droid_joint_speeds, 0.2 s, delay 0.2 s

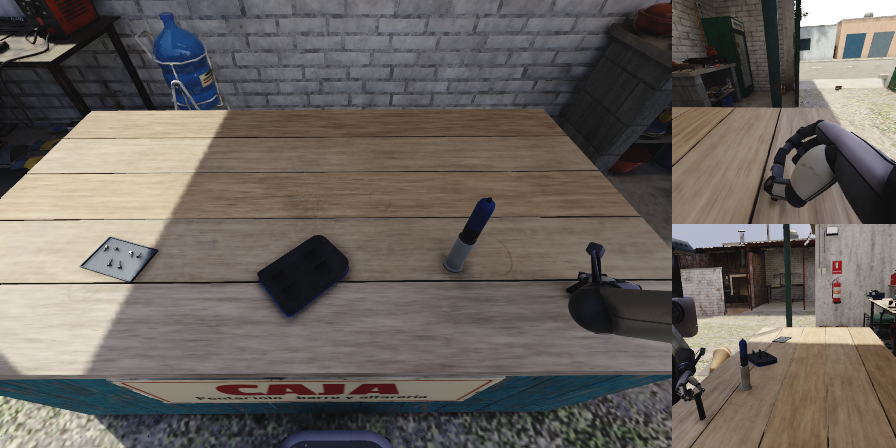R joints 154 55 -28 113 21 54 29, 425 -533 81, 75 -21 -63, -27 -96 0, 8, tips 15 24 90, 15 53 91, 6 37 57, -8 35 51. Torso joints 696. Base. Head 0 50. Camera 128 -3 605, 64 0 -77, 0 -100 0

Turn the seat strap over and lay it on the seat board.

[-0.02, -0.20, -0.22, 0.21, -0.07, -0.05, 0.25, 0.94, 0.000, 0.000, 0.000, 0.000, 0.000, 0.000, 0.000, 0.000, 0.000, 0.000, 0.000, 0.000, -0.001, 0.000, 0.000, 0.00, 0.00, 0.00]
